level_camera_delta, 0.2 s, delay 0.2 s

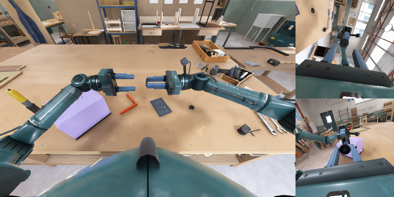R 7 253 339, -100 1 0, 0 -1 100, 34. L -67 255 337, 100 0 0, 0 -100 0, 52. Base. Head 0 46. Camera 544, 0 72 69, 100 0 0

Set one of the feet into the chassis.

R497498500499500502496 L501501500500500500500 B500500500 E500499
